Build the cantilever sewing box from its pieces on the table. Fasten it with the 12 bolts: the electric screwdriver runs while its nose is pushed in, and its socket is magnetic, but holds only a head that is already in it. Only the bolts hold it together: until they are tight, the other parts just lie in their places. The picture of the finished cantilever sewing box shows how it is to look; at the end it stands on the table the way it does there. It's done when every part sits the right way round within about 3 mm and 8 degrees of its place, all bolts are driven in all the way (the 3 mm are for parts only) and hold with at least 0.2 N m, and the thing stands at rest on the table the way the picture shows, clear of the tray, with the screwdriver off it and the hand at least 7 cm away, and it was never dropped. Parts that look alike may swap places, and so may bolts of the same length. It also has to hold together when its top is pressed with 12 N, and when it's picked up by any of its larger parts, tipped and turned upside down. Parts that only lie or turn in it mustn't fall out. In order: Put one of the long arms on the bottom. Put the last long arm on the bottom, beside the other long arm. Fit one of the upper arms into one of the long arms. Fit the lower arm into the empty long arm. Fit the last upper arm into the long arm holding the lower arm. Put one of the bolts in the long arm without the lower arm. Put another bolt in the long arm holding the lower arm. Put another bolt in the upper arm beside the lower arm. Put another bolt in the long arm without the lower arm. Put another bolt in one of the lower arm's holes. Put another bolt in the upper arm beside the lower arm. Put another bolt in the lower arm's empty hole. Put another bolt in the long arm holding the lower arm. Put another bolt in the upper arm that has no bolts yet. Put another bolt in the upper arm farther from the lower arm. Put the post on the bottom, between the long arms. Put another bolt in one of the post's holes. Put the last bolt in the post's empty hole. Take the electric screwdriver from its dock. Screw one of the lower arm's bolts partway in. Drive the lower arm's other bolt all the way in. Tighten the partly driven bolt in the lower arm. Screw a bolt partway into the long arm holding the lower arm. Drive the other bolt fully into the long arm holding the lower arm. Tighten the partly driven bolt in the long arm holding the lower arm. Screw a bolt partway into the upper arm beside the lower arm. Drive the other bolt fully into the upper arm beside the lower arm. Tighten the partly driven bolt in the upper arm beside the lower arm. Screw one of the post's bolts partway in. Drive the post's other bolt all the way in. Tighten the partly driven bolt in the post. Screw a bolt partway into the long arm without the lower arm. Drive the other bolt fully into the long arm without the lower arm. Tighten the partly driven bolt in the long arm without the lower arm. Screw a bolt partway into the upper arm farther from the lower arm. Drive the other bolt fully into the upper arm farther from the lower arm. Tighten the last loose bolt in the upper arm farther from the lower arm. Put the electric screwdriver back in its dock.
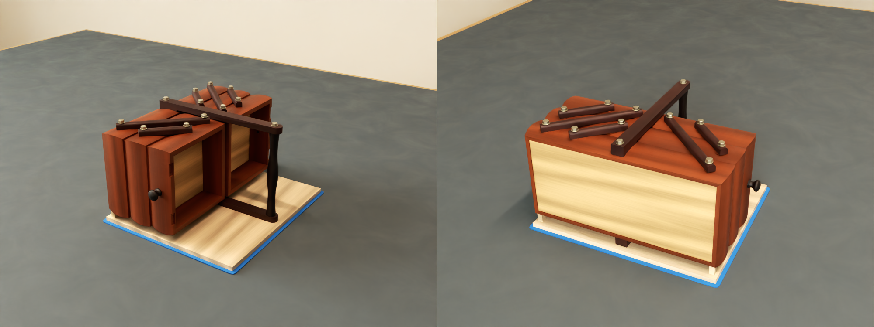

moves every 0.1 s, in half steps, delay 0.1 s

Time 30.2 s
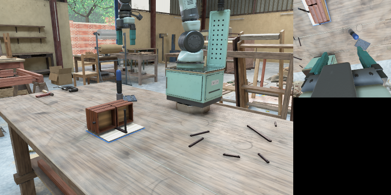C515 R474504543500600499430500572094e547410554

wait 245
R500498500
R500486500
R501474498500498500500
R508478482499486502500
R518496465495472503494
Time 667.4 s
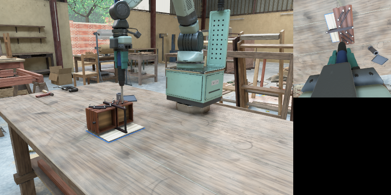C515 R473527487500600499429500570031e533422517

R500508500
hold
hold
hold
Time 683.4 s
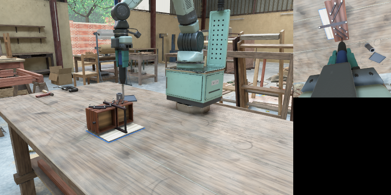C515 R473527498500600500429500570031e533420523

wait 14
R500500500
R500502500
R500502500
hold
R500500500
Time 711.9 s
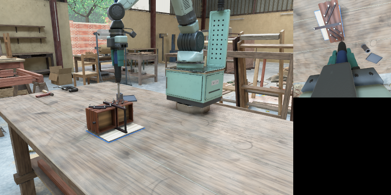C515 R467527503500600499428500570031e530420524

R500496500500476500500
R500496500500468500500
R500498500500464500500
R500498500500462500500
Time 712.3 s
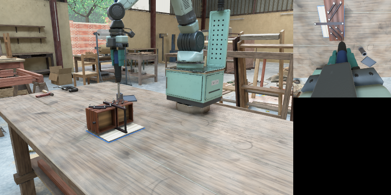C515 R467526503500600499417500555031e530420525

R500498498500474500500
R498500500500488500500
hold
R500500502
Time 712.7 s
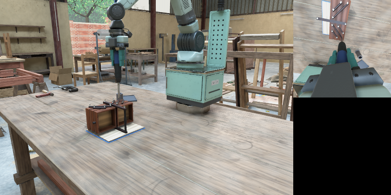C515 R467527503500600499409500541031e529420526

R500500502
R496500501
R498500499
R501500496
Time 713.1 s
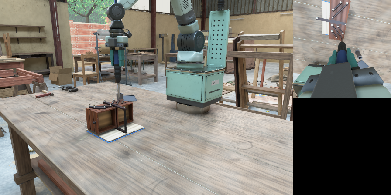C515 R467527503500600499409500541031e529420526

R503500495
R506500499
R504500501
R503500503
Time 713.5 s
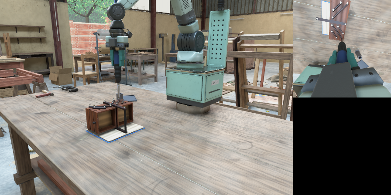C515 R467527503499600500409499541031e529420526

R500500502
R498500500
hold
R500502500
